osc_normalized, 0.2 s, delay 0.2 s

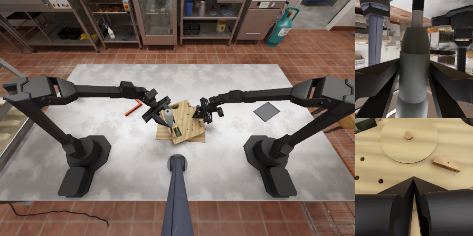R 260 -99 809, -3 58 -82, 100 5 0, 0. L 149 29 949, -68 -70 -20, 71 -70 6, 29. Head 0 60. Camera -93 0 1412, 50 0 -87, 0 -100 0

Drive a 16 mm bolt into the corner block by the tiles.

[0.000, 0.000, 0.000, 0.000, 0.000, 0.000, 1.00, 0.000, 0.000, -0.010, 0.000, 0.000, 0.000, 0.41, 0.000, 0.000]
